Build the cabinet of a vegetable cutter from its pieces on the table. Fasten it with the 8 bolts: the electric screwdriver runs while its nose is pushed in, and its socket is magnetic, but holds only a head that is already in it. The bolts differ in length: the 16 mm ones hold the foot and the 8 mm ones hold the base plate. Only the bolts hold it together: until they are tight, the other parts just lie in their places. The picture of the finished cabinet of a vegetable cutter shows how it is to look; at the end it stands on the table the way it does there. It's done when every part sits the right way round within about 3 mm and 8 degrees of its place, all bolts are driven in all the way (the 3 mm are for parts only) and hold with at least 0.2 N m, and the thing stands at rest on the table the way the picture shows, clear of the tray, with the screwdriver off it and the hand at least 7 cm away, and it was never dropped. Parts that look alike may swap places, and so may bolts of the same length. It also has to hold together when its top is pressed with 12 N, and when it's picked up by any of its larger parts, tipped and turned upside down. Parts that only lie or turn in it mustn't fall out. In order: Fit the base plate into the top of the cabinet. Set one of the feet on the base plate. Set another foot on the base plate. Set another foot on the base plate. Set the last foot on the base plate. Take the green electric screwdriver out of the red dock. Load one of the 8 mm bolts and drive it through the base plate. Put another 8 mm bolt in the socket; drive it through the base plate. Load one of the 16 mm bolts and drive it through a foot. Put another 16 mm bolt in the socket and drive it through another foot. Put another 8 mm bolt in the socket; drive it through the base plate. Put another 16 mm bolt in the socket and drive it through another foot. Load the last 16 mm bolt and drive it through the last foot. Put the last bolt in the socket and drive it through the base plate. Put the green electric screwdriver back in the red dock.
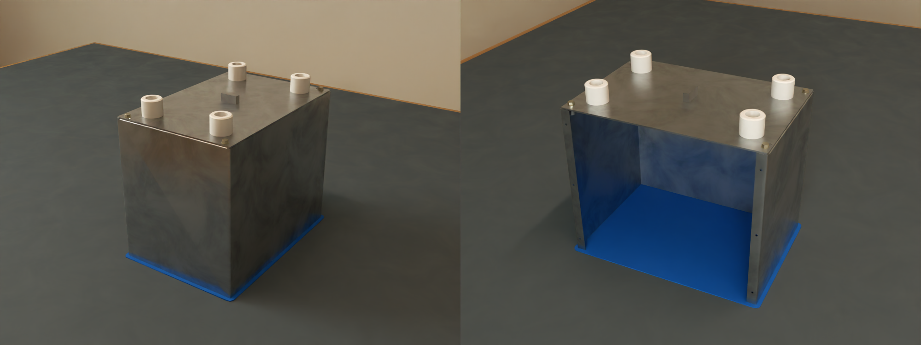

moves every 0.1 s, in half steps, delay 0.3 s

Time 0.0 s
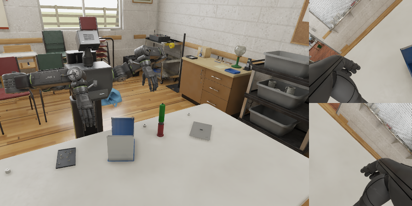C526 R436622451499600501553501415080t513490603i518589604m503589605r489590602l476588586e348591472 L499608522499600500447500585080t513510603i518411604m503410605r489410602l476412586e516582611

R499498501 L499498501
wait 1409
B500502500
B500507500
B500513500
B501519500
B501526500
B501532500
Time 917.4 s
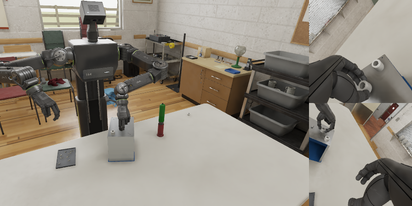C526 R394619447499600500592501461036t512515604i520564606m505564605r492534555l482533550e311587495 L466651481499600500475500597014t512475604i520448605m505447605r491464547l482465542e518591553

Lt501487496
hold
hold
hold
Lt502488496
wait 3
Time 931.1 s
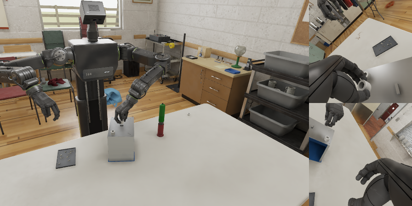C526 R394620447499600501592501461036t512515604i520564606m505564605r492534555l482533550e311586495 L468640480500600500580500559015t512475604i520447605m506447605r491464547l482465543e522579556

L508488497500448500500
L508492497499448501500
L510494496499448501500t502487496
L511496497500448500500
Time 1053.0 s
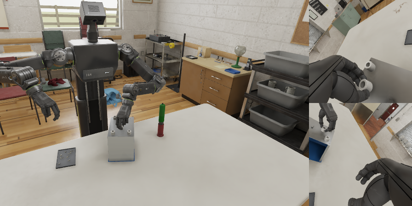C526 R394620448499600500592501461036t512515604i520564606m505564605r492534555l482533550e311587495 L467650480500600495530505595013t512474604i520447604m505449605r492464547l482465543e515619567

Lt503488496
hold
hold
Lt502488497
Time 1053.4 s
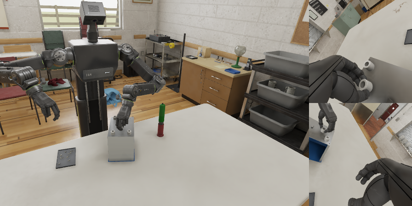C526 R394620447499600501592501461036t512515604i520564606m505564605r492534555l482533550e311587495 L467651480499600495530505595013t512474604i520447604m505449605r492464547l482465543e514620567

hold
hold
hold
hold
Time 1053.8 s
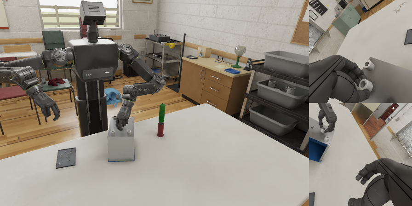C526 R394620447499600501592501461036t512515604i520564606m505564605r492534555l482533550e311587495 L467651480499600495530505595013t513474604i520447605m505449605r492464547l482465543e514620567

hold
hold
hold
hold
Lt501488496
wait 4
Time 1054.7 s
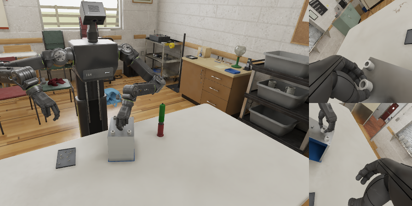C526 R394620447499600501592501461036t512515604i520564606m505564605r492534555l482533550e311587495 L467651480499600495530505595013t513474604i520447605m505449605r492464547l482465543e514620567

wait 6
Li498508497
hold
hold
Li499508498
hold
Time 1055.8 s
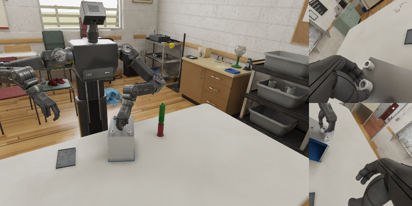C526 R394620447499600501592501461036t512515604i520564606m505564605r492534555l482533550e311587495 L467651480499600495530505595013t512474604i520447604m505449605r492464547l482465543e514620567

hold
hold
hold
hold
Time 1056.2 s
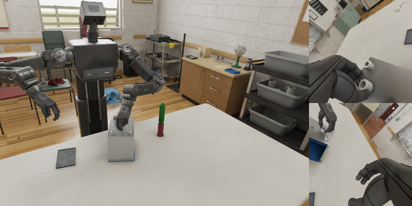C526 R394620447499600501592501461036t512515604i520564606m505564605r492534555l482533550e311587495 L467651480499600495530505595013t512474604i519447605m505449605r492464547l482465543e514620567

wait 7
Li499509497
hold
hold
hold
L500502503500500497500
L500504503501500496500
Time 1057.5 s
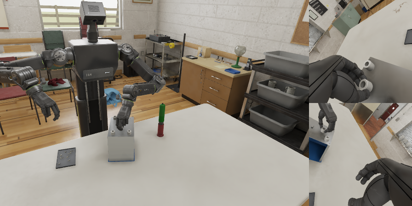C526 R394620447499600501592501461036t512515604i520564606m505564605r492534555l482533550e311587495 L467651480499600495530505595013t512474604i520447605m505449605r492464547l482465543e514620567

L499508501501500496500
L499508501501500496500
hold
L500504503t501491498i499506498m500503499
Lt500497499i500502499m500501499
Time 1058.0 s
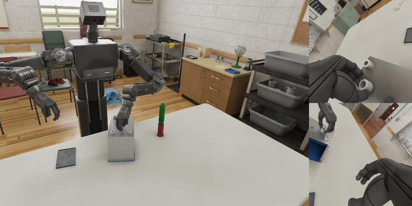C526 R394620447499600501592501461036t512515604i520564606m505564605r492534555l482533550e311587495 L467652480501600496530504595013t512474604i520447605m505449605r492464547l482465543e514620567

Lt500501500i500499500m500499500
Lt500501500m500499500
Lt500502500i500498500m500498500
Lt500502500i500497500m500497500
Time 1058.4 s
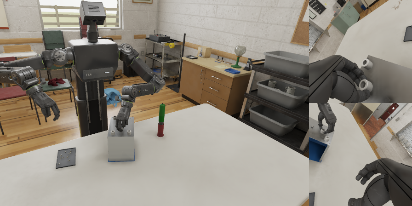C526 R394620447499600501592501461036t512515604i520564606m505564605r492534555l482533550e311587495 L467653480502600496530503595014t512475604i520447605m505449605r492464547l482465543e514620566

Lt500506500i500494500m500492500r500501501l500500501
Lt501506500i500493500m500492500l501502502
Lt501505500i500495500r500502505l500501504
Lr500501504l500501503
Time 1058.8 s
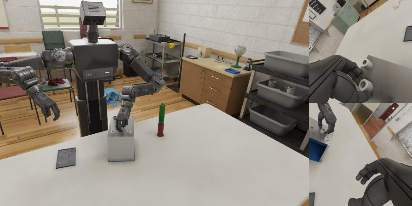C526 R394620447499600501592501461036t512515604i520564606m505564605r492534555l482533550e311587495 L467653480502600496530503595018t512476604i520445605m505447605r492464547l482465543e514620566

hold
Lr500500502l500500503
hold
Lr500500502
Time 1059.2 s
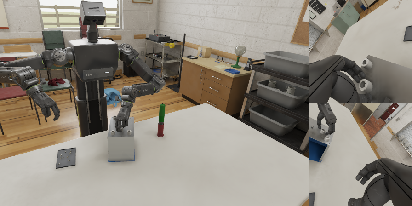C526 R394620447499600501592501461036t512515604i520564606m505564605r492534555l482533550e311587495 L467653480502600496530503595031t512482604i520438605m505439605r492466550l482467545e514620566

Lr500500502l500500501
hold
Lr500500502l501500501
hold
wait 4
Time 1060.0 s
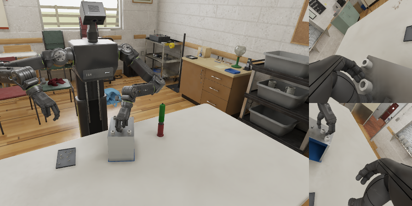C526 R394620447499600501592501461036t512515604i520564606m505564605r492534555l482533550e311587495 L467653480502600496530503595032t513483604i520438605m505438605r492466556l482467550e514620566

hold
L500500503500502500500
L500498503500514500500
L500498503501528499500
L501498504501550499500
L501498504501568496500
L503498503500580497500
L501496501500584497500
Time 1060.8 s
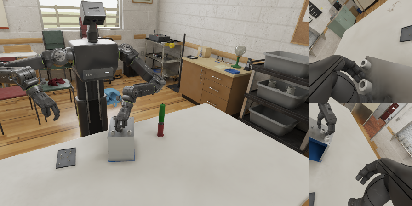C526 R394620447499600501592501461036t512515604i520564606m505564605r492534555l482533550e311587495 L467653480503600496539502592032t513483604i520438605m505438605r492466556l482467550e514619566

L501498501501584499500
L500498503503584497500
L500498503503584497500
L499496501503584497500e478464442
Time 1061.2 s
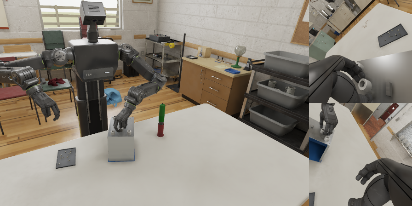C526 R394620447499600500592501461036t512515604i520564606m505564605r492534555l482533550e311587495 L467653480503600496575500567032t513483604i520438605m505438605r492466556l482467550e516615564

L500498503501572499500e483454446
L501496501501556499500e487454453
L503498503500534500500
hold
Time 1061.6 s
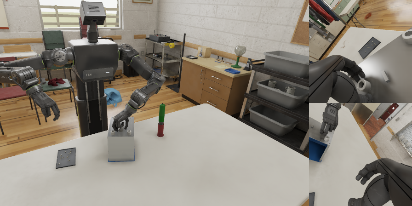C526 R394620447499600500592501461036t512515604i520564606m505564605r492534555l482533550e311587495 L467653480503600497597498525032t513483604i520438605m505438605r492466556l482467550e513611556

L500498503500506500500
L500498503
hold
hold
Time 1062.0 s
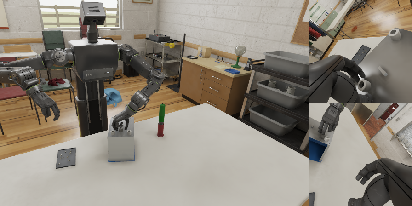C526 R394620447499600501592501461036t512515604i520564606m505564605r492534555l482533550e311587495 L467653480502600496600498505032t513483604i520438605m505438605r492466556l482467550e511606551

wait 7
L500498503501500501500e497492494
L499498501504500501500
L499498501506500503500e496484487
L499500501506500503500
hold
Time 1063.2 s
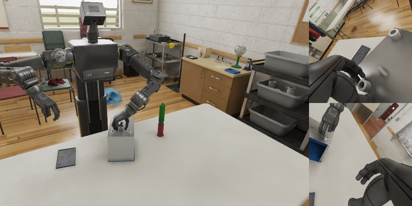C526 R394620447499600501592501461036t512515604i520564606m505564605r492534555l482533550e311587495 L467653480502600497600498505032t513483604i520438605m505438605r492466556l482467550e511605550

hold
hold
Lt500498500i500501500m501503500
Lt500492500i500507500m501508500
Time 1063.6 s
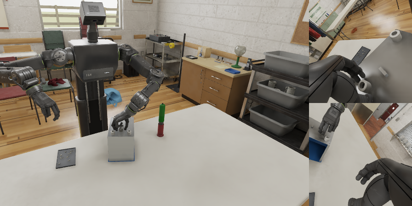C526 R394620447499600501592501461036t512515604i520564606m505564605r492534555l482533550e311587495 L467653480501600500600499505032t513483604i520438605m505438605r492466556l482467550e511603549

Lt500489500i500511500m500510500
Lm500505500
Lt500497500i500504500m500504500
Lt500499499i499500500m500502499
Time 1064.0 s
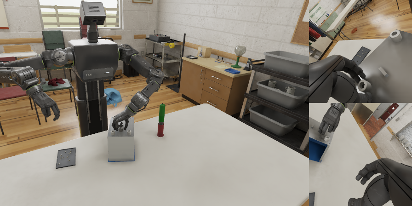C526 R394620447499600501592501461036t512515604i520564606m505564605r492534555l482533550e311587495 L467653480501600500600499505024t513479604i520442605m506443605r492466556l482467550e511603549

Lt501493498i499502499m500505498r500500499l500500499
Lt501487496i499505498m499507497r500500497l500500498
Lt501485495i499506498
Li499507498m500507497l500500498
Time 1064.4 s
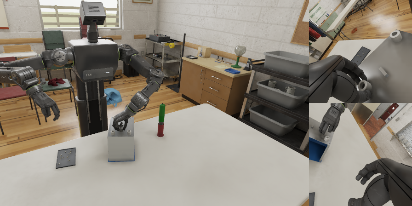C526 R394620447499600501592501461036t512515604i520564606m505564605r492534555l482533550e311587495 L467653480501600500600499505017t513476605i520446605m506446606r492466556l482467550e511603549

Lt501487496r500500498l500500498
Lr500500498
Lr500500498l500500498
Lr500500498
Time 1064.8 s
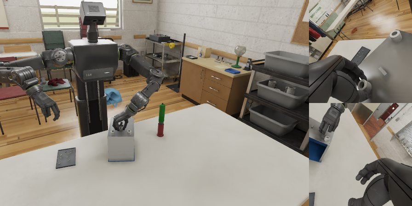C526 R394620447499600501592501461036t512515604i520564606m505564605r492534555l482533550e311587495 L467653480501600500600499505014t513474604i520447605m505447605r492466553l482467548e511603549

Lr500500498l500499498
Lr500500498
Lr500499498l500499498
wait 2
Lr499499499l500499499
hold
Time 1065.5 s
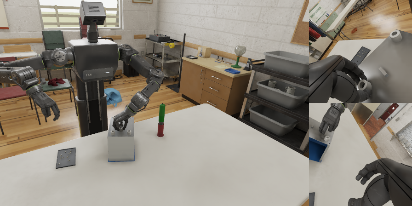C526 R394620447499600501592501461036t512515604i520564606m505564605r492534555l482533550e311587495 L467653480501600500600499505015t513474604i520447605m506447605r492466548l482466544e511603549

hold
Lr500499499
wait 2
L500498503e500490494
L500492503
L501482504500498500500e508476497
L503468508500494500500t500487496
L506446517500486500500
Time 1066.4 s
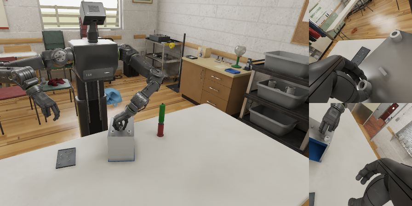C526 R394620447499600501592501461036t512515604i520564606m505564605r492534555l482533550e311587495 L467653480501600500600499505015t513474604i520447605m506447605r492464547l482465543e511603549

L509428531500476500500e543462534
L513416549501466501500t501487496
L518424568501460501500
L522446583501456501500
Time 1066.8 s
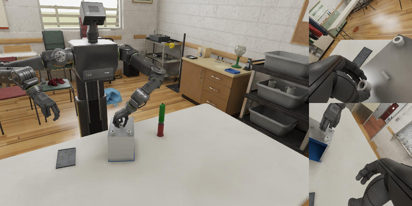C526 R394620447499600501592501461036t512515604i520564606m505564605r492534555l482533550e311587495 L467647481501600500600499509014t512474604i520447605m506447605r492464547l482465543e513599550

L523476593501454501500
L526504599500452500500
L526526596501452501500
L523544587500452503500
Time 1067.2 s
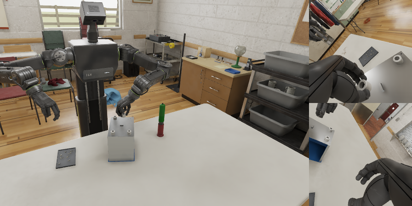C526 R394620447499600501592501461036t512515604i520564606m505564605r492534555l482533550e311587495 L470636492501600500595499531014t512474604i520447605m506447605r492464547l482465543e523593561

L516552572500456503500
L512556551500464500500
L506554531501476501500
L503546517501486501500
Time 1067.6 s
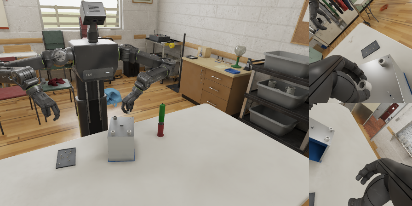C526 R394620448499600501592501461036t512515604i520564606m505564605r492534555l482533550e311587495 L474640507501600500583499556014t512474604i520447605m506447605r492464547l482465543e531593579

L502536510
L500522506
hold
hold
